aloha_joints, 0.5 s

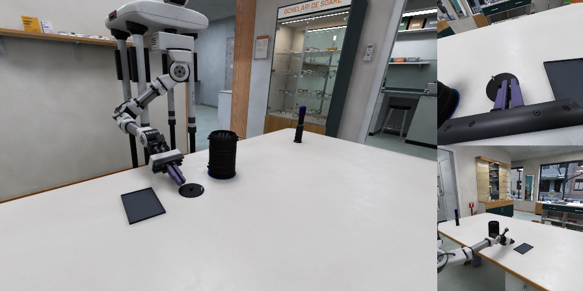R joints 116 54 -107 112 -129 26 -1, 708 -280 35, 90 3 -43, 4 -100 1, 6. Torso joints 657. Base. Camera 1242 -581 377, -71 62 -34, 65 76 3
[2.025, 0.936, -1.872, 1.949, -2.253, 0.449, -0.020, 0.06, 0.657, 0.000, 0.000, 0.000]

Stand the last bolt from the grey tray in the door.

[2.014, 0.937, -1.878, 1.930, -2.242, 0.434, -0.030, 0.03, 0.657, 0.000, 0.000, 0.000]
